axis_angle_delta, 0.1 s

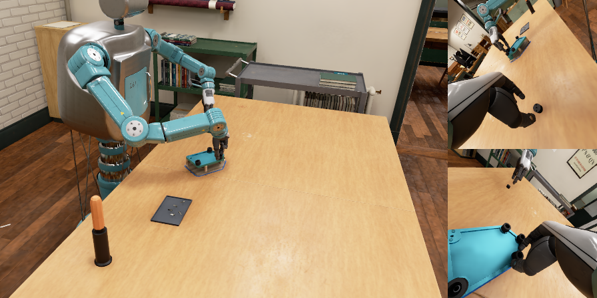R 531 -85 59, -1 1 -100, 12 99 1, 13, tips 16 27 124, 16 66 125, 6 44 66. L 368 275 59, 0 0 -100, -50 87 0, 25, tips 15 -20 125, 15 -74 126, 7 -44 74. Base. Camera 869 -1421 783, -21 87 -45, 97 26 4

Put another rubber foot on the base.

right position: 0.0 -0.1 -0.2; gripper: 2.5; thumb: -0.1 -0.9 0.0; index: -0.1 0.6 0.0; middle: 0.0 0.0 0.6
left position: 0.0 0.0 0.0; gripper: 2.4; thumb: 0.0 0.1 0.0; index: 0.0 -0.1 0.0; middle: 0.0 0.0 0.0
base: 0.0 0.0 0.0
